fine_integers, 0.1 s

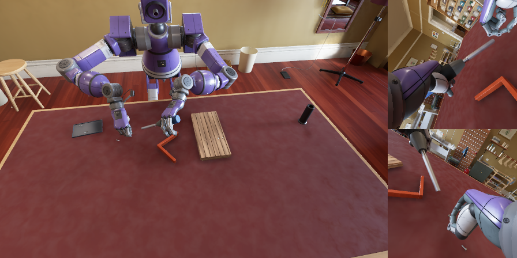R 538 -183 60, 6 14 -99, 100 5 6, 0, tips 18 41 105, 19 53 107, 6 45 63, -10 43 56. L 630 23 146, 53 10 -84, -62 73 -30, 0, tips 19 -67 114, 22 -74 125, 5 -43 121, -13 -61 121. Base. Camera 1218 14 789, -67 12 -73, 15 99 2
53799,-18316,5989,-21123,-22367,-2210,0,1798,4055,10546,1902,5333,10703,632,4496,6281,-991,4306,5590,63001,2291,14562,-9799,23892,-1507,0,1884,-6745,11450,2174,-7446,12493,499,-4276,12109,-1260,-6124,12131,0,0,0

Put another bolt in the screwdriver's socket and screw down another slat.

53747,-17371,6536,-21552,-20871,-3912,0,1839,4425,10366,1962,4872,10454,630,4419,6370,-986,4228,5642,62959,2289,14648,-9822,23918,-1526,0,2191,-9353,9344,2158,-6467,12405,499,-3675,11822,-1258,-6128,12135,1,-7,0
